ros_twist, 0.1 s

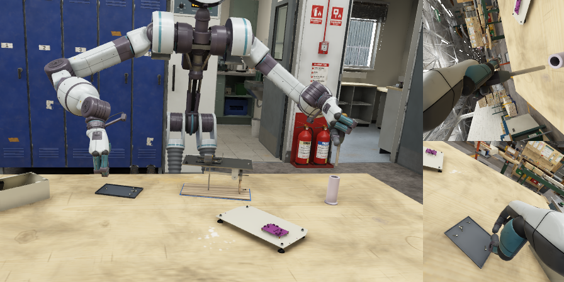R 635 -413 64, 0 12 -99, 100 -5 0, 0, tips 24 46 133, 28 71 136, 9 54 92. L 797 464 276, 56 72 -40, -80 60 -5, 0, tips 84 -118 98, 31 -43 87, 8 -45 77. Base. Camera 1966 -312 532, -95 20 -24, 19 98 6

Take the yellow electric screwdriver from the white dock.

right_twist: {linear: {x: 0.000, y: 0.000, z: 0.000}, angular: {x: 0.00, y: 0.00, z: 0.00}}
right_gripper: {position: 0.000}
right_thumb: {thumb_x: 0.000, thumb_y: 0.000, thumb_z: 0.000}
right_index: {index_x: 0.000, index_y: 0.000, index_z: 0.000}
right_middle: {middle_x: 0.000, middle_y: 0.000, middle_z: 0.000}
left_twist: {linear: {x: 0.000, y: -0.060, z: 0.010}, angular: {x: 0.00, y: 0.00, z: 0.00}}
left_gripper: {position: 0.000}
left_thumb: {thumb_x: 0.000, thumb_y: 0.000, thumb_z: 0.000}
left_index: {index_x: 0.000, index_y: 0.000, index_z: 0.000}
left_middle: {middle_x: 0.000, middle_y: 0.000, middle_z: 0.000}
cmd_vel: {linear: {x: 0.000, y: 0.000}, angular: {z: 0.00}}
